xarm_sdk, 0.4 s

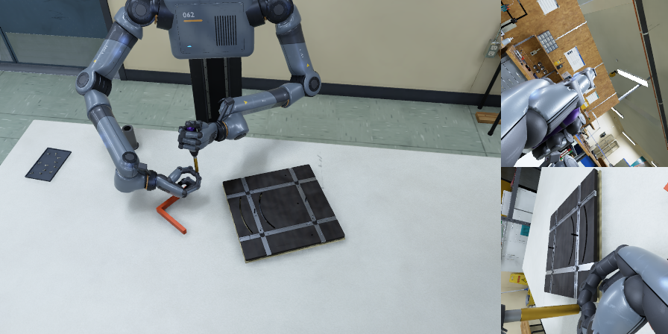R 489 -63 91, -58 81 6, 64 51 -57, 0, tips 15 42 107, 24 49 109, 6 45 63, -14 43 56. L 477 -120 273, -5 -97 25, -98 1 -18, 0, tips 68 -95 79, 25 -47 84, 6 -38 75, -13 -40 73. Base. Camera 1411 43 1087, -69 5 -73, 7 100 0
right.set_servo_cartesian([489.1, -63.2, 90.9, -83.9, -54.9, 30.8])
right.set_gripper_position(0)
right.move_thumb(15.5, 42.3, 107.1)
right.move_index(24.1, 48.6, 108.7)
right.move_middle(5.6, 45.2, 63.5)
right.move_ring(-13.6, 43.0, 56.4)
left.set_servo_cartesian([476.5, -119.6, 272.9, -36.2, -72.0, 124.3])
left.set_gripper_position(0)
left.move_thumb(68.2, -94.5, 79.1)
left.move_index(24.6, -46.9, 84.0)
left.move_middle(5.6, -38.2, 74.6)
left.move_ring(-12.9, -39.7, 73.5)
base.move(0.0, 0.0, 0.0)

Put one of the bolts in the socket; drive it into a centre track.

right.set_servo_cartesian([488.8, -63.3, 91.1, -83.9, -54.9, 30.8])
right.move_thumb(18.5, 47.1, 104.9)
right.move_index(24.1, 42.6, 104.6)
right.move_middle(5.6, 45.2, 63.4)
right.move_ring(-13.4, 43.2, 57.0)
left.set_servo_cartesian([477.9, -121.0, 272.5, -36.7, -72.1, 124.8])
left.move_thumb(67.2, -95.3, 79.3)
left.move_index(24.7, -47.3, 82.1)
left.move_middle(5.6, -39.4, 70.8)
left.move_ring(-13.0, -40.5, 71.2)
